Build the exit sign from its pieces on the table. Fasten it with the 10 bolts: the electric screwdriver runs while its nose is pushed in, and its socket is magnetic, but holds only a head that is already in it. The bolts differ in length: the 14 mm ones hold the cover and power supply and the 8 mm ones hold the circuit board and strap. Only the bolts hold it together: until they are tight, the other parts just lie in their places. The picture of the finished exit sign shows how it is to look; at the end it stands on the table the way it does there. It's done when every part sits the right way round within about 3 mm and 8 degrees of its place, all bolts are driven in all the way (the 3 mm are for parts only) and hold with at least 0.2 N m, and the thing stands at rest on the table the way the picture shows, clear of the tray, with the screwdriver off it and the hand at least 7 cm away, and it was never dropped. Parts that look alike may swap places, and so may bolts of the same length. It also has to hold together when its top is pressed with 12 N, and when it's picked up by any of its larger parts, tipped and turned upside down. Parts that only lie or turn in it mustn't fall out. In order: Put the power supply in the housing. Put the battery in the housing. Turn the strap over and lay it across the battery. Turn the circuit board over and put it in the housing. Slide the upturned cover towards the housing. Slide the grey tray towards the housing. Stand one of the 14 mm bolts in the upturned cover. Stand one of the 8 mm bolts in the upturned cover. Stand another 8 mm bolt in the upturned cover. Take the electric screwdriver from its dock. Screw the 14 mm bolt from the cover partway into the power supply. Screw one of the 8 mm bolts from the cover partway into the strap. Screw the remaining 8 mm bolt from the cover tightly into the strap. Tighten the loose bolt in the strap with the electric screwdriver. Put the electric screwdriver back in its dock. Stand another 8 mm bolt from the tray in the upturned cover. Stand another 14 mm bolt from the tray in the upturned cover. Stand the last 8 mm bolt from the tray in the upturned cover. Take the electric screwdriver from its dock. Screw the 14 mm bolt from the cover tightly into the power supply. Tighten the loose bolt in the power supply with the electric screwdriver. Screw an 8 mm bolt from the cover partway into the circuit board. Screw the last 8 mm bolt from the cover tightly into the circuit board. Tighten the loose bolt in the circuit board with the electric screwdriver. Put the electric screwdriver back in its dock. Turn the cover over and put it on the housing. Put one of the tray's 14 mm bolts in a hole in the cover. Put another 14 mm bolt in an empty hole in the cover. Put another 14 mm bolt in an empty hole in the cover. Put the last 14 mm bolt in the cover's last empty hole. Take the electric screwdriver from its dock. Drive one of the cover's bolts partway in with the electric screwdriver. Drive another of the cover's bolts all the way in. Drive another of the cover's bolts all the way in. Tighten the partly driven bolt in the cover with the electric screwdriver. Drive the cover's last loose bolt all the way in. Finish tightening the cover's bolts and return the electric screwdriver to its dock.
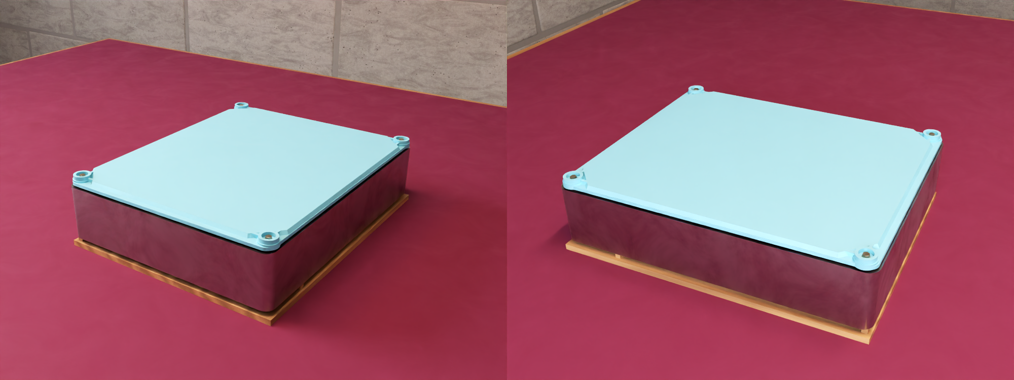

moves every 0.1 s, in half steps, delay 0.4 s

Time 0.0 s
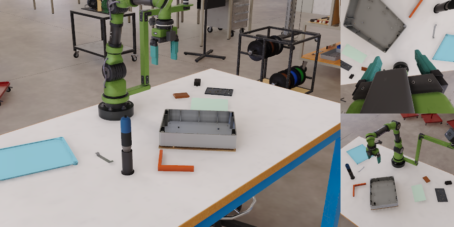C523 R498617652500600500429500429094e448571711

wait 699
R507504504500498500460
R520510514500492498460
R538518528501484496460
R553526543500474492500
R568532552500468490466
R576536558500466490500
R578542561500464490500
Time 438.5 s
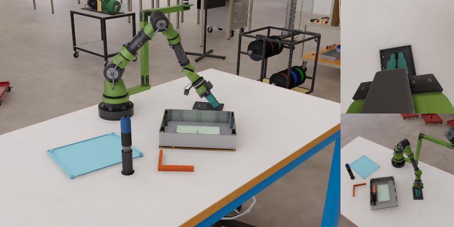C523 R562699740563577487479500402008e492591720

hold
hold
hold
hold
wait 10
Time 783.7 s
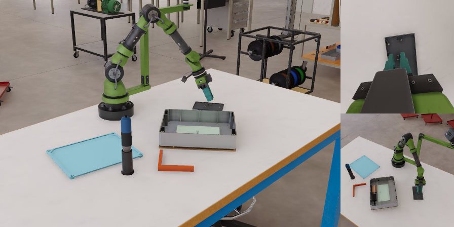C523 R555693745542591492483500401018e482584729

R500512498
hold
hold
hold
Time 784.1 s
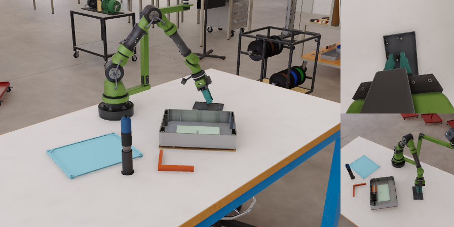C523 R554697745541591492483500401018e484585729

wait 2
R500502500
R500506500
R500508500
R500506500e507504494
R500506500
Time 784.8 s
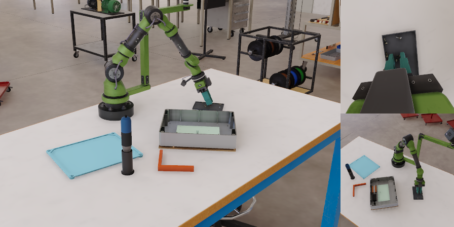C523 R554698745542591493483500401018e485586730

R500508500
R500508502
R500508502e507506496
R500500500e500500500
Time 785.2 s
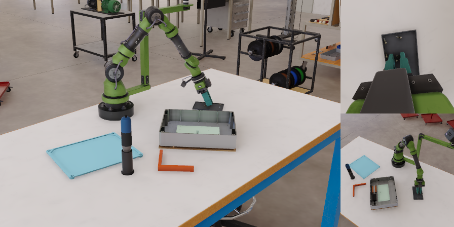C523 R554699745541591492483500402018e486587729

hold
hold
hold
hold
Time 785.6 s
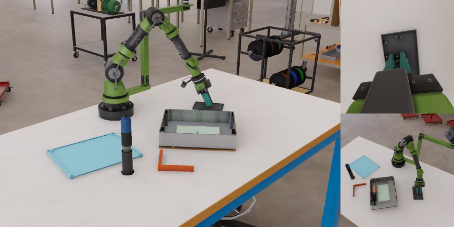C523 R554700745541591493483500402018e486587729

hold
hold
hold
hold
R500502500
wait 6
R500502502
R499502504
hold
hold
hold
hold
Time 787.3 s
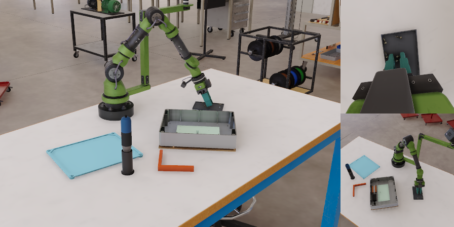C523 R554700745542591492483500402018e486587730

hold
R500502500500500500497
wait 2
R500502500500500500497
hold
R500502498500500500497
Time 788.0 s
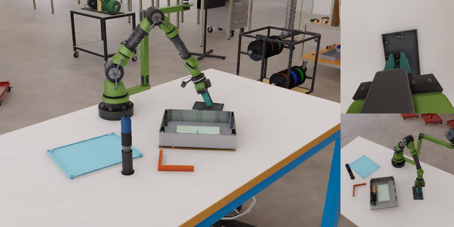C523 R554700746542591493483500401016e486587730

hold
R500502498500500502497
hold
R500502498500502500500
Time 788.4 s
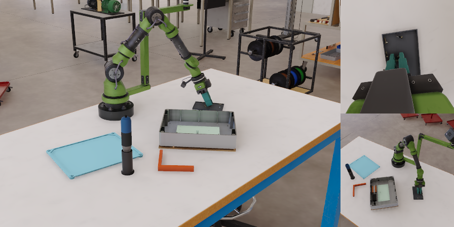C523 R554700746542591493483500401011e486587730

hold
hold
hold
hold
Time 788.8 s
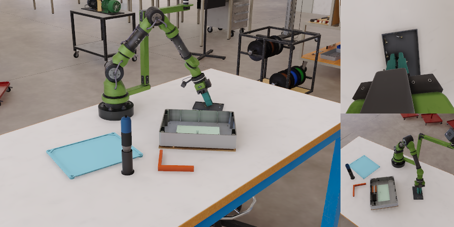C523 R554700746541591493483500402010e486587730

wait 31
R500496500
R498484500
R499472494
R492468477
R487474456500502500500
R484486432500506500500
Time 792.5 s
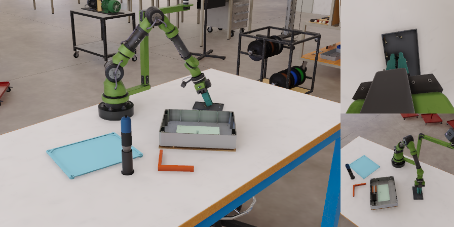C523 R554699746541591493482500402010e485586729

R481498414500508500500
R478504409500508500500
R480508414500506500500
R485514428500506500500
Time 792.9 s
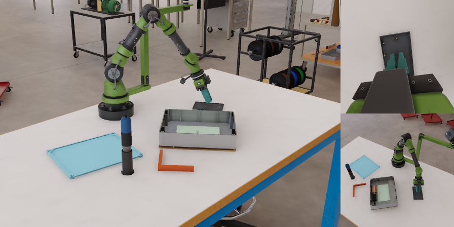C523 R552693739542591492481500402010e480582724

R489522445
R493526473
R496522493
R498512500
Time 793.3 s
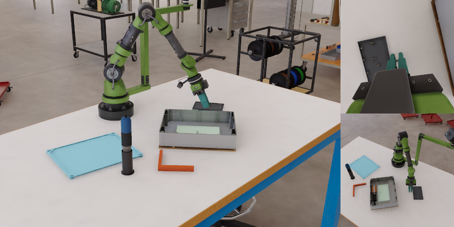C523 R548694720541591490476501403010e477581718

hold
hold
hold
hold
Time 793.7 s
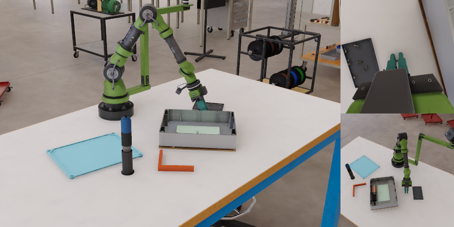C523 R546699715541591490475500403010e480582720

hold
R498502500
R497504503
R498506500
R500508500
R501508498
R500508500
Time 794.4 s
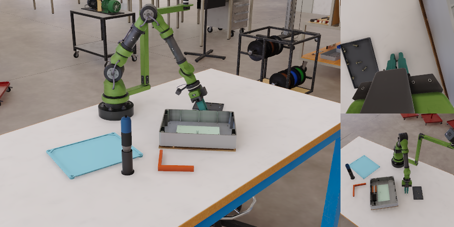C523 R546700715541591490475500403010e480582721

R500500500
hold
hold
hold
